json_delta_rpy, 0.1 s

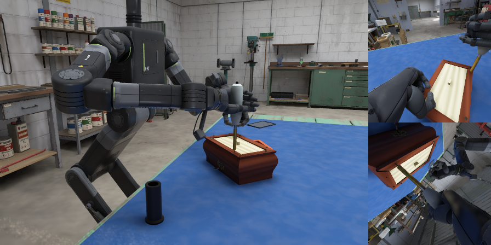R 535 -219 244, 93 36 -8, -37 91 -18, 0, tips 19 67 115, 21 78 126, 5 43 122, -12 59 120, -27 66 108. L 446 -50 132, 0 -51 -86, -100 -1 0, 2, tips 17 -34 107, 18 -59 108, 6 -43 74, -10 -40 66, -21 -39 59. Base. Camera 632 -1066 401, -35 91 -24, 93 36 -1

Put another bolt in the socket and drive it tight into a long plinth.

{"right": {"position": {"x": 0.4, "y": 0.0, "z": -0.4}}}
